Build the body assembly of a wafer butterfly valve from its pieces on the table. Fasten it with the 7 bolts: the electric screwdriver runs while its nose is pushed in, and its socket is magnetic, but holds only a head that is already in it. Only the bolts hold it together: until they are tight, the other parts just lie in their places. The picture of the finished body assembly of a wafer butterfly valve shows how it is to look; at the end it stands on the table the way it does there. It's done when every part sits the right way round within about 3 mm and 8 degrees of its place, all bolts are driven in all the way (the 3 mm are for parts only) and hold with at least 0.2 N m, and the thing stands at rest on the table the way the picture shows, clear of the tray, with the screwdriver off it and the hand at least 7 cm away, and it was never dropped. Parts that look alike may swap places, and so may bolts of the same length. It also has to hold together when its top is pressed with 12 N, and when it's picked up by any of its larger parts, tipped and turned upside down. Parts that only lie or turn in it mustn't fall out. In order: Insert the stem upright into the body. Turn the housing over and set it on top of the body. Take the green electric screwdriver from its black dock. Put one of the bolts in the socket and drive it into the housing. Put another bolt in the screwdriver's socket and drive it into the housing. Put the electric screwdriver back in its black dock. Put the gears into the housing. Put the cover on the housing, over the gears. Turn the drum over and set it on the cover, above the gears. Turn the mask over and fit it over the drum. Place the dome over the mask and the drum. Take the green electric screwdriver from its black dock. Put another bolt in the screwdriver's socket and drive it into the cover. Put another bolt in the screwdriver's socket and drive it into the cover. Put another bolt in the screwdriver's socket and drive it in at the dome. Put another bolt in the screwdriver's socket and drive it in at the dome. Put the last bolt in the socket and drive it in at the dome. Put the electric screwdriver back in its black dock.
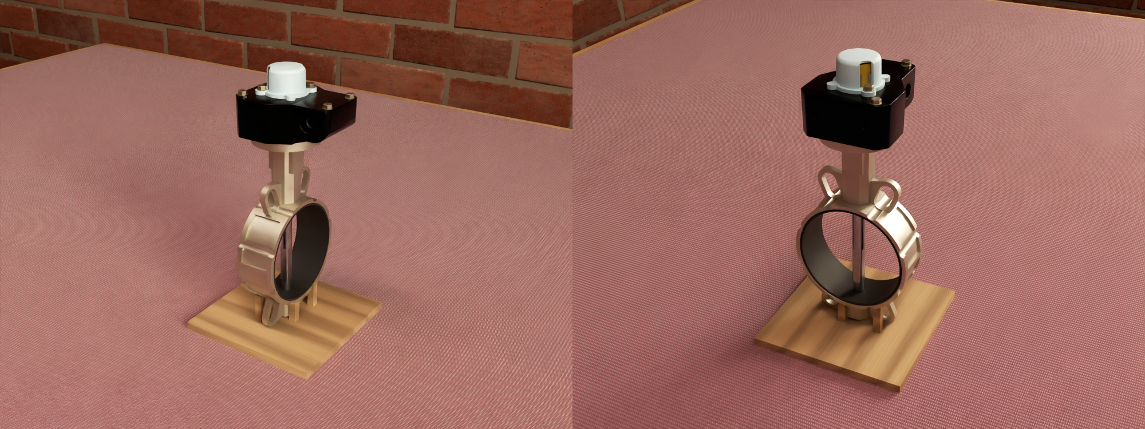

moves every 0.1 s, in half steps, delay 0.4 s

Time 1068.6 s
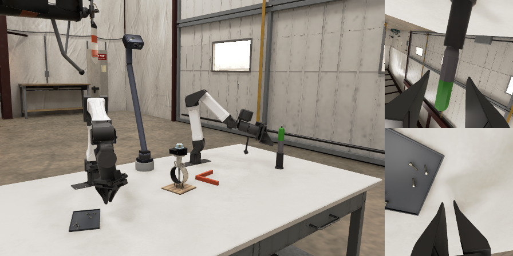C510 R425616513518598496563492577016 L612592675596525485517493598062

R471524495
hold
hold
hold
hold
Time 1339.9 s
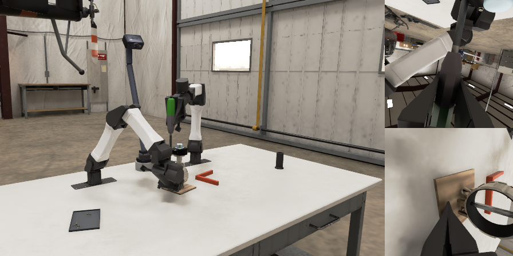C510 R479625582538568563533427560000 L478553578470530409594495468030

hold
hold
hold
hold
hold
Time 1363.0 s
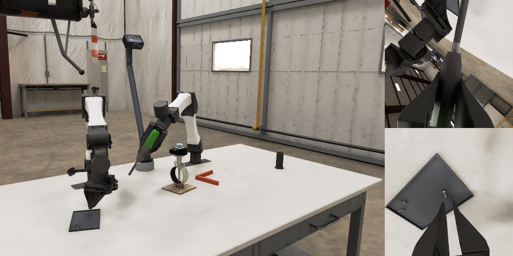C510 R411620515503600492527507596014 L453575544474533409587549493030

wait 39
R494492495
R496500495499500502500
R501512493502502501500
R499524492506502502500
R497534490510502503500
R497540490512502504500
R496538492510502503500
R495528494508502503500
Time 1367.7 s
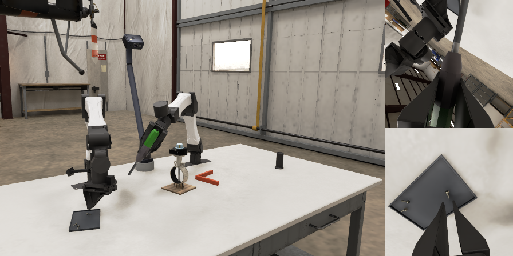C510 R410620514502600491526508596014 L453575544474533409587549493030

R496518492504502501500
R499514492
hold
hold
hold
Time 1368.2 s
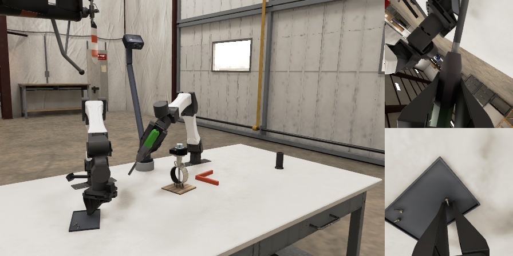C510 R410626514499600497526503597014 L453575544474533409587549493030

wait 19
R499510492503502500486
hold
R499510492
hold
hold
hold
hold
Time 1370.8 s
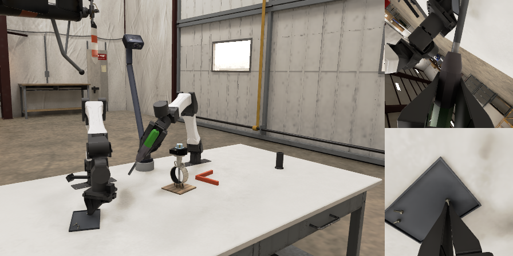C510 R410626514499600497526503597002 L453575544474533409587549493030

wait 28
R501504493500500500500
R501484493497500498500
R503466492495502496500
R505450494494504495500
R506436495495508494500
R506424502497514490500
R505426516500522490500
R501444541509534489500
R499466563519544489500
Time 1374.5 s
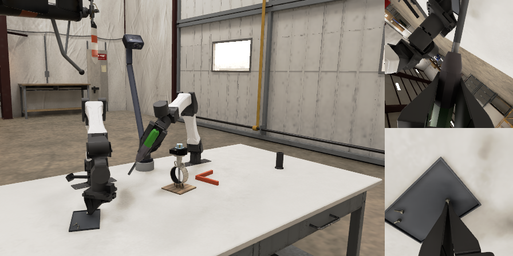C510 R410625514499600498526502596001 L453575544474533409587549493030

R502484572523552487500
R505492575525556487500
R508494577525560487500
R511492577524560488500
R515488572524562488500
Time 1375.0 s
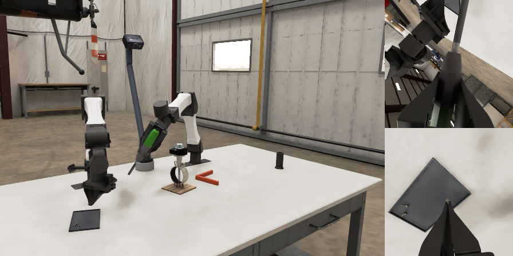C510 R410618517503600500537499593001 L453575544474533409587549493030

R516484568524562488500
R518482565524562488500
R518480562526562490500
R519480563526562492500
R521478562526562492500
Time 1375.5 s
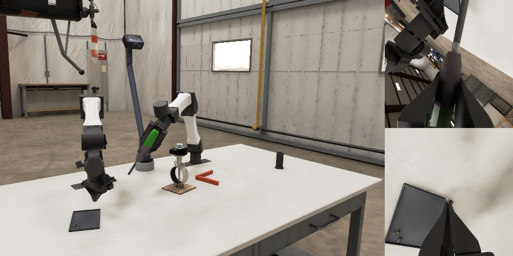C510 R411618528509599511562485577001 L453575544474533409587549493030

R522476560528562494500
R523474558529562492500
R524472554531562493500
R526472551531560493500
R530470549531560496500
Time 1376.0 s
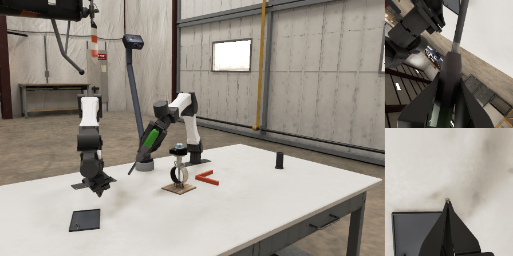C510 R413617536517596520581475552001 L453575544474532409587549493030

R533470546532560497500
R532470543532560497500
R532472537532560497500
R531478532531560496500
R532484527531560496500
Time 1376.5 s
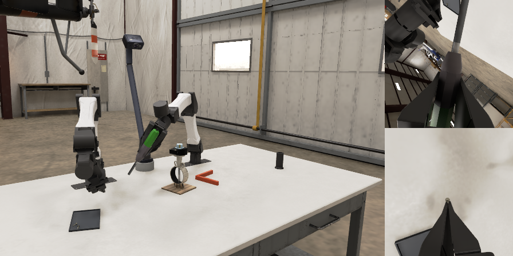C510 R416615543526593527592468521001 L453575544474532409587549493030

R532486525531558496500
R531488522532558497500
R531488519532558497500
R531488516531556499500
R530488513531556499500
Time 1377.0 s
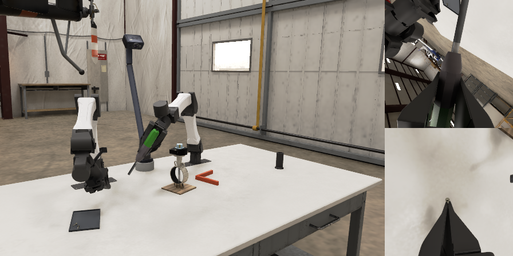C510 R420613548535587534594467488001 L453575544474532409587549493030

R531488509531556499500
R531486506531556499500
R532486502533556500500
R530486501533554500500
R530486498536554500500
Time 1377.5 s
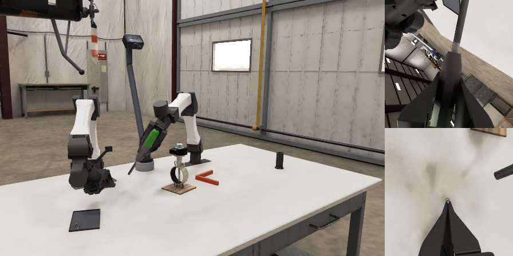C510 R423613552544581539586474457001 L453575544474532409587549493030

R527486498536554500500
R524486496537554501500
R522486494537554501500
R521486493537552501500
R519486492537552501500
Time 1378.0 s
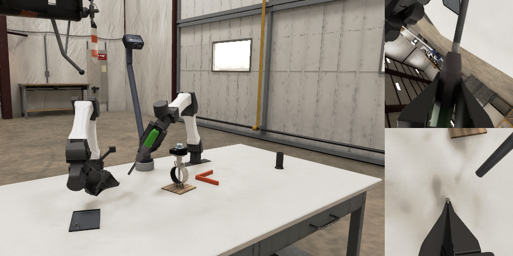C510 R427613554553574542572488432001 L453575544474532409587549493030

R519486492538550499500
R517486491540550501500
R520482490540548501500
R524474496542544502500
R526466495540538501500
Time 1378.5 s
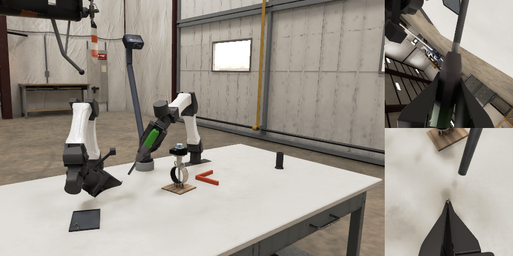C510 R429612555561566543552507415001 L453574544474532409587549493030

R529456489533532500500
R529452485526526500500
R525456484521520499500
R523462487
hold
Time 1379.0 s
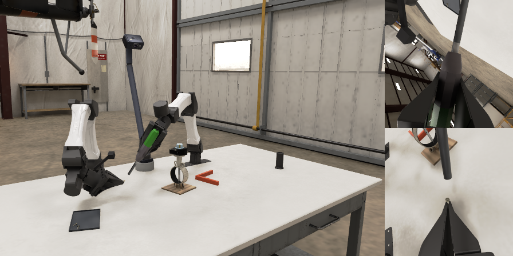C510 R432610555569559542532527409001 L453574544474532409587549493030

R511474489
hold
hold
hold
hold
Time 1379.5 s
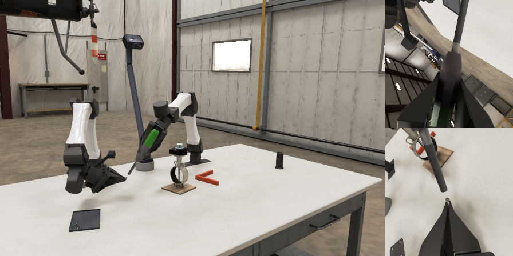C510 R434607554572555542524537410001 L453574544474532409587549493030

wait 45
L492410478
R506482492492500497500 L497404485471498511500
R506482492490498497500 L497400490471500511500
R509478492487496497500 L499400492
R510474490484496498500
R512472491482496496500
R511472493484496495500
R511476493
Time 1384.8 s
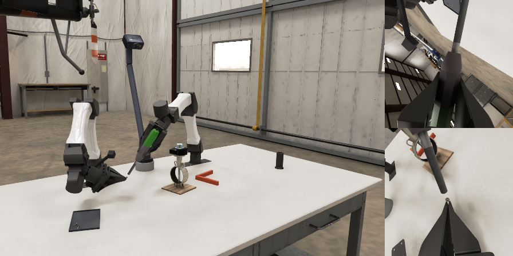C510 R435606554572555542524538411001 L453574544474532409587549493030

R511478493488498496500 L496402492
R511478493 L495410494475502509500
L492416497
hold
hold
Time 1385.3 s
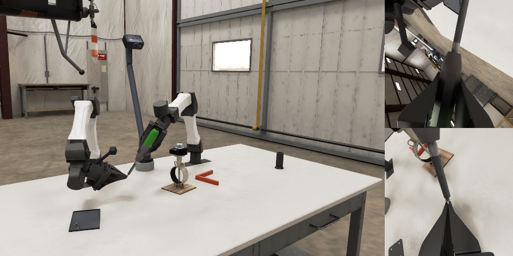C510 R436604553572557541526533409001 L453574544474532409587549493030

R506484492492500497500
hold
hold
hold
hold
hold
hold
R506484492
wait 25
R506484492
hold
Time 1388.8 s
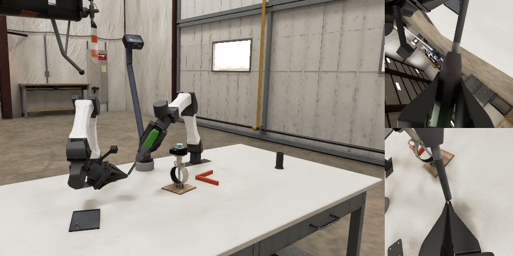C510 R436603553571557540526531409001 L453574544474532409587549493030

hold
hold
R505486491
R501492488496502495500 L498408493474500510500
R499500484498504493500 L502404491473500509500
R499502484 L502402491
R499502484501504493500 L499402492
R500502487
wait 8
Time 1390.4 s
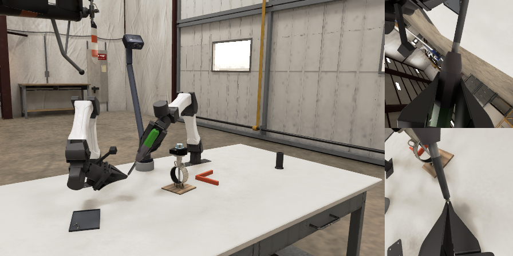C510 R436604553572556540526532409001 L453574544474532409587549493030

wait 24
R503498490
hold
hold
hold
hold
hold
hold
hold
hold
hold
hold
R503496492497500498500 L496402492471500511500
R504494495
R505492496497498498500
hold
R505492494
R505490494
R506486492494500498500
R508482493492500497500 L496404492
R508482493 L495412494474502510500
R508480493 L492418494475502509500
R508480493491500495500
L492420494
R506482492492500497500
hold
hold
hold
hold
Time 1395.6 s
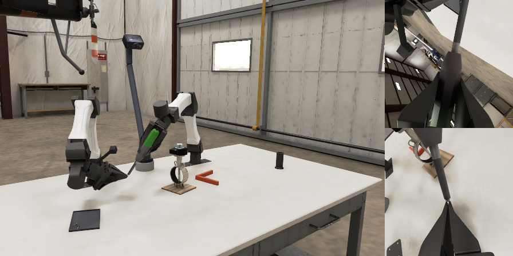C510 R436603553572557540527531409001 L453574544474532409587549493030

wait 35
R505488494 L492418494477502510500
R505494494498500499500 L488418496477504510500
R506500495501500498500 L485418496
L484418498477504513500
R508498493
R509496495 L485418496
hold
hold
hold
hold
R508496493
hold
hold
hold
hold
hold
hold
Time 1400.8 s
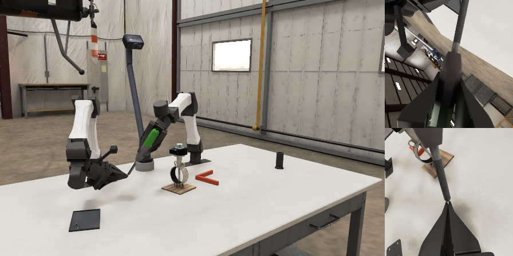C510 R436603553572557541527531409001 L452574544473532409586550492030

hold
hold
hold
hold
hold
hold
hold
hold
hold
hold
hold
hold
hold
hold
hold
hold
hold
hold
hold
hold
hold
hold
hold
hold
hold
hold
hold
hold
hold
hold
hold
hold
hold
R506494492500500497500 L488420496479504511500
R505490491497502498500 L492428497481504508500
R501486488494504498500 L497434498482502506500
R500486487492504497500 L497436498
R500484487
hold
R503484487
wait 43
R509476489496506492500 L486454505488506506500
R516464492501508486500 L475482513498510503500
R524450488504510478500 L464520527509514502500
R531434483505514471500 L452562542523520500500
R533422477504518465500 L445594554532524497500
R534410473506520459500 L438620566544526496500
R535406471506522456500 L436630569546528496500
L438630571
R532414472505520461500 L442612561541526496500
R530426475503518467500 L450586548532522497500
R526436477502516471500 L457560535524518498500
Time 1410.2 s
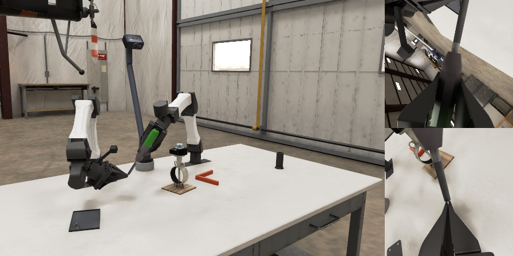C510 R437603553573556540527531409001 L452575544473533410586550492030

R522448479501512476500 L466534524514516501500
R515464484501510483500 L476498512503510502500
R507480488497506490500 L488456496488506506500
R505486491498504493500 L492438491482504506500
L489438491
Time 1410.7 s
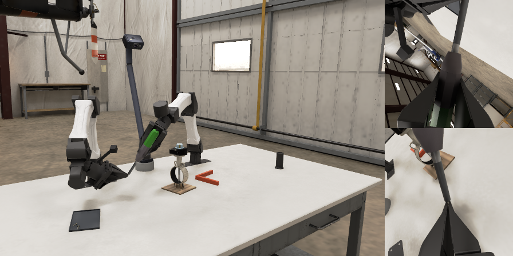C510 R437602553573555541527532409001 L451575544472534410586550492030

hold
L488440493
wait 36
R504488495499502494500 L490426490479502507500
R501494498500500497514 L495408486473500509500
R500496500500500500513 L498400486471500511500
hold
hold
hold
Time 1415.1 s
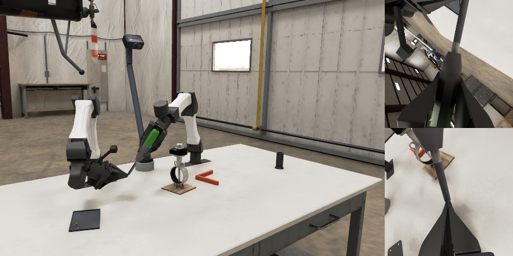C510 R436603553572556540527532409001 L453575544473533409586550493030

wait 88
L494402488
R497496498 L499388494470502509500
R492498497502498501500 L509368505468504505500
R486492495 L523342513463506502500
R481486492499496502500 L540312524459508494500
R477478487493494499500 L559282538454510487500
R480474487487488497500 L575256553450512479500
R493472489479480491500 L583244569447512474500
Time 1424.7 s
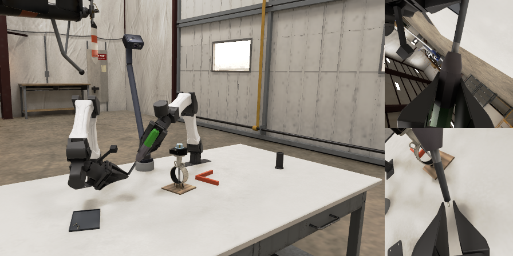C510 R436603553572556540526532409014 L453574544474532409586550493030

R513472493469474484500 L583246582446514468500
R527474498463468479500 L580268595451518465500
R536478503462464478500 L580300603457518461500
R544480506461462475500 L584330611462520458500
R546478503461462472526 L588354619462518455500
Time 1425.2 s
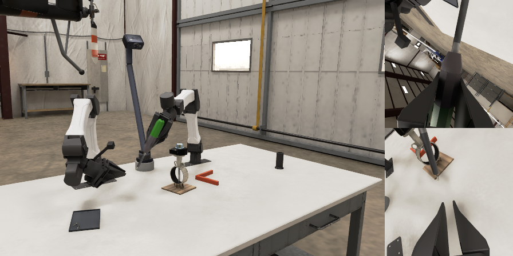C510 R434599551573557539529527408014 L462563548474531409591540488030

R546478503461464469500 L584378616459518455500
R546478503459464468500 L576404610456516456500
R548476504459464468500 L558434591459516461500
R548478504457464467500 L538456565463514469500
R548478504459464465500 L519464538467512477500
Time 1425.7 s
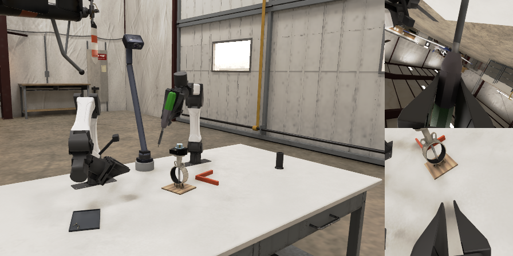C510 R439596552570558542548505412027 L476541563473525407596518477030

R549478505459464465500 L506458518
R548480507461462465500
R548480510461462465500
R547480511461462465500
R545480514463464463500
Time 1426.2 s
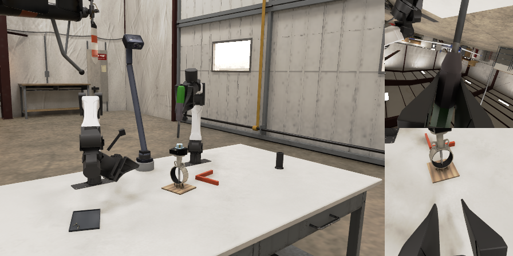C510 R446592554569557544564481426040 L488540579472524407596497471030

R545480517463464463500 L500408503
R546480518464464462500
R546480518464462462500
R548480520465462460500
R548480520465462460500
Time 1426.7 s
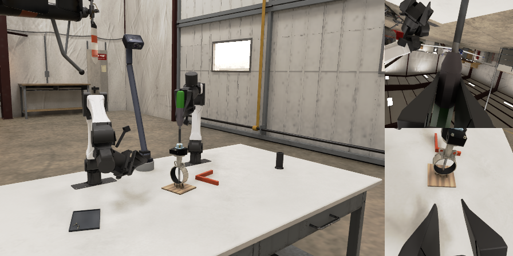C510 R453589557568556547573457447040 L488543580471526408595494469030

R547480521466462459500
R546480523466462459500
R547480524466462459500
R545480527468462457500
R547480531469462458500
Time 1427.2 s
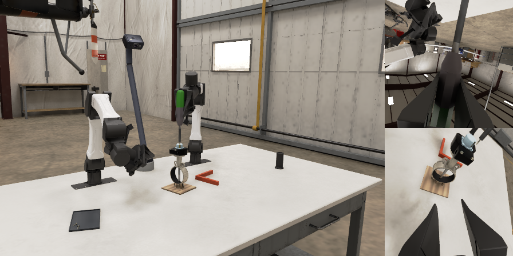C510 R460586562567554551572437472040 L488543580471526408595494469030

R547480531470464457500
R547478531472464458500
R545480527474466459500
R541480522477470462500
R535484514482474468500
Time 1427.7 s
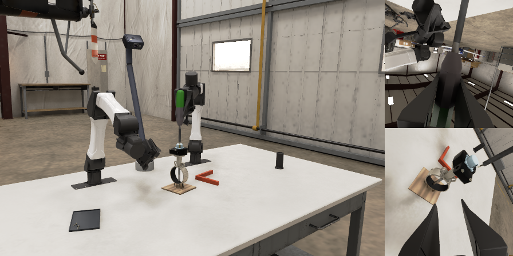C510 R466583567565551556562422500040 L488543580471526408595494469030

R525490510487482475500
hold
hold
R511496499499494489500
hold
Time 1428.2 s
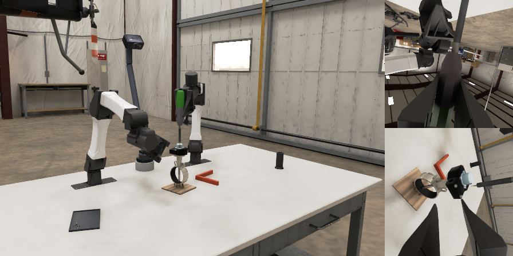C510 R472580573564548560545413522040 L488543580471526408595494469030

hold
hold
hold
hold
hold
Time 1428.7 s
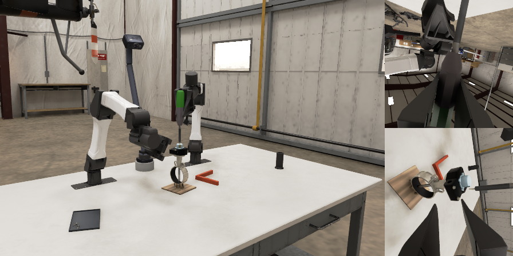C510 R473580573563547561540412527040 L488543580471526408595494469030

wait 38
R510496500
hold
hold
hold
hold
hold
hold
hold
L500416503
L501438496473502502500
L500464487482500501500
L502472484486500502500
L502474484
L502474484486500502500
L504478482
L501482483489500501500
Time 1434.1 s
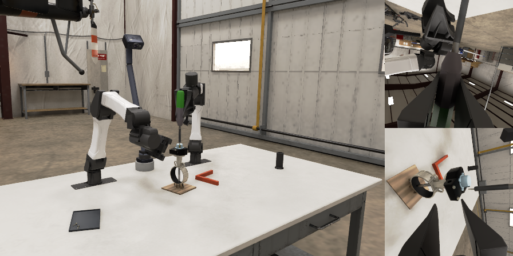C510 R473580573564547561539412528040 L488544580471526408595494469030

L498482483
L496482482489502501500
L496482482
L498480483
hold
